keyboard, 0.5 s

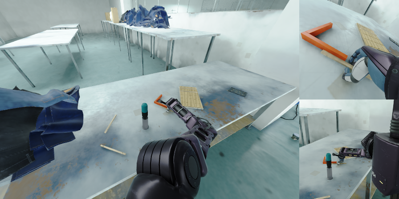R 157 607 605, -19 97 14, 59 0 81, 11, tips 15 23 90, 14 56 92, 5 37 62, -9 35 54, -19 33 49. Base. Head -70 39. Camera 605, 0 63 78, 100 0 0

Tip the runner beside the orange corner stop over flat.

> d2 r8 w1 k1 l1 z38 thumb -2 -24 14 index -3 32 13 ring 0 -1 1 little 1 0 1
